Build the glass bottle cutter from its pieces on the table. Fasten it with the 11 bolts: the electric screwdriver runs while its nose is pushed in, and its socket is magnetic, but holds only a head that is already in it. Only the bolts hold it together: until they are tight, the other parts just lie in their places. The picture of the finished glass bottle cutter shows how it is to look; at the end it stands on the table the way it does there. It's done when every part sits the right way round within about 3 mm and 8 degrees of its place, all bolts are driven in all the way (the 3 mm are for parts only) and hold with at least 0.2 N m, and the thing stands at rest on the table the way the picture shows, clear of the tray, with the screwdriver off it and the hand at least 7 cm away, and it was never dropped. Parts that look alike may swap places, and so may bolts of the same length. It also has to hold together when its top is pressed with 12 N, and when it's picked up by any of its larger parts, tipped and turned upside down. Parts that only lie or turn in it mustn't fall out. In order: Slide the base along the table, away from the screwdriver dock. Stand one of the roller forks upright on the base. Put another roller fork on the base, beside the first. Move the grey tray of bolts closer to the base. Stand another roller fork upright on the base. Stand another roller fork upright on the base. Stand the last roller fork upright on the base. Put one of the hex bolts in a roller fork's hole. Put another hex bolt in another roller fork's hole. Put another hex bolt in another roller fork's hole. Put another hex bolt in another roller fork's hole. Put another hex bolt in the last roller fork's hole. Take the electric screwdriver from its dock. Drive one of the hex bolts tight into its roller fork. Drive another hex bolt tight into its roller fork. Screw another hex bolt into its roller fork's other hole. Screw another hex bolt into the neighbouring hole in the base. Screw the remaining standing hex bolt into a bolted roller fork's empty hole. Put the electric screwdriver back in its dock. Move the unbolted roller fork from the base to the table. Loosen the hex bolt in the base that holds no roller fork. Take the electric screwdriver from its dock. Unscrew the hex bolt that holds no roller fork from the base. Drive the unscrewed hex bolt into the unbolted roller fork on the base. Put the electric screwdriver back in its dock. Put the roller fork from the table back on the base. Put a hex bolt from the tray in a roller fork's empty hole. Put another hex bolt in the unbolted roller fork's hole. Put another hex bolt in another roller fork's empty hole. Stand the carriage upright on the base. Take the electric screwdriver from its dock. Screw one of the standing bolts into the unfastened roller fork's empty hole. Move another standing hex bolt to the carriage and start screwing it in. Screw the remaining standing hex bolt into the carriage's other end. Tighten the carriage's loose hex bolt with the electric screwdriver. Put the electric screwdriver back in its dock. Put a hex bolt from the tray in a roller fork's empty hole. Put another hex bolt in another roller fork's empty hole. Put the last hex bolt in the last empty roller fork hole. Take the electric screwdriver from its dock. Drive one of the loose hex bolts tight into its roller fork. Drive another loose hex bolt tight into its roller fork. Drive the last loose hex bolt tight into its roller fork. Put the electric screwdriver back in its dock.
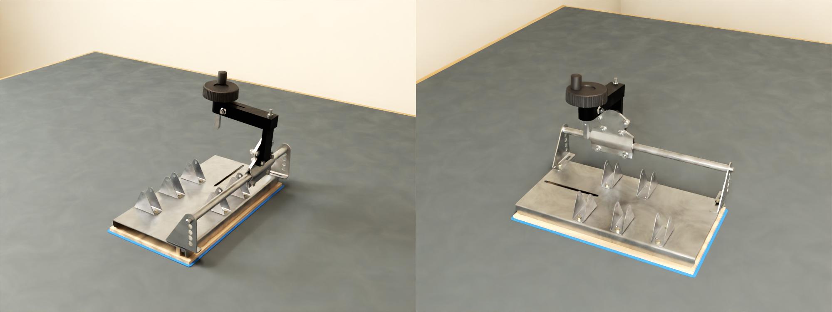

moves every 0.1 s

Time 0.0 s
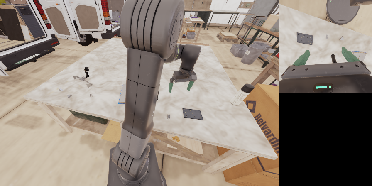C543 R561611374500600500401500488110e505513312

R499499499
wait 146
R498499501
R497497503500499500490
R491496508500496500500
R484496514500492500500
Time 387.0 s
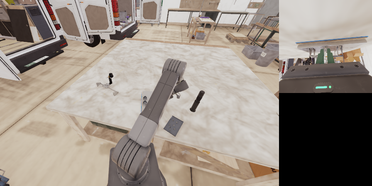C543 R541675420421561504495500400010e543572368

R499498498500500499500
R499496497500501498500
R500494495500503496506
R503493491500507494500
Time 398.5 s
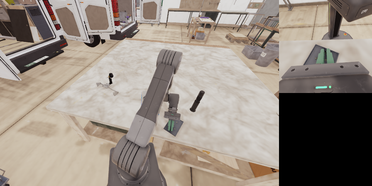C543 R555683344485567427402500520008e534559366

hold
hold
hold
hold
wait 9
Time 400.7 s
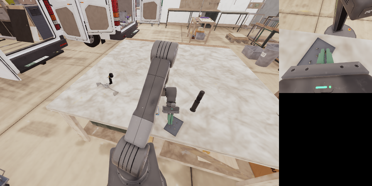C543 R555675354499580440400499500006e525548361

R501492529517484500500
R501492530517484502500
R500492531517484503500
R499492531517484503500
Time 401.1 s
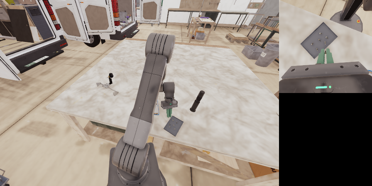C543 R555672368509592462403499476006e519540355

R498492531517484504500
R497493531516483506500
R497495532516483507500
R497496533516483508500
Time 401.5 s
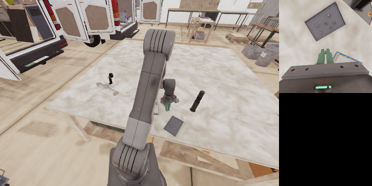C543 R554670380507598484410499456006e517536351

R496496534516483509500
R495497533515483510500
R495497532514484511500
R493495532513483511500
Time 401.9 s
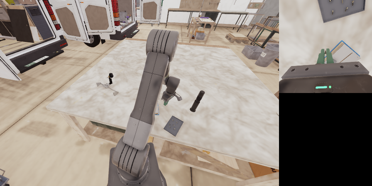C543 R553669394494600506424499435006e520536350

R493494532513483512500
R493495531512483513500
R493497530511483514500
R491498530510483515500
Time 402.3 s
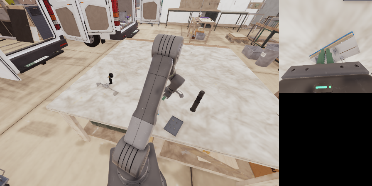C543 R550667410470593519446500416006e525540352

R491500529509483516500
R492502527508483516500
R492504526507483516500
R493504526506483517500
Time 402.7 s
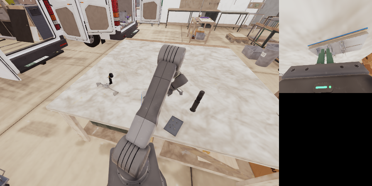C543 R546669422445581518468500405006e533553360

R494503525505484517500
R494502524504484517500
R493502520503486515500
R494504516502489512500
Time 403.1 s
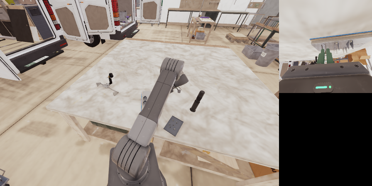C543 R544670432425566507490500400006e540571369

R496504510501493508500
R497504505501497504500
R498502501
hold
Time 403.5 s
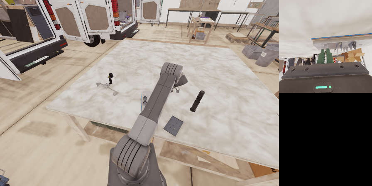C543 R543672434421561504495500400006e542579373

R499499499500500500500
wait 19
R499501499
R497504499
R495508499
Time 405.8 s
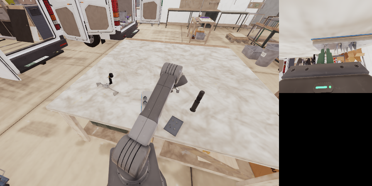C543 R543673434421561504495500400006e542580373

R493512499
R493513499
R493510499
R495506499
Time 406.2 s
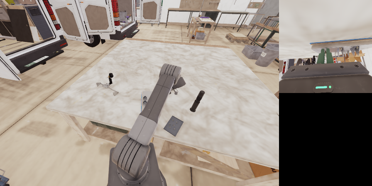C543 R540678434421561504495500400006e541582374

R497504499
R498502499
R499501500
R499500499
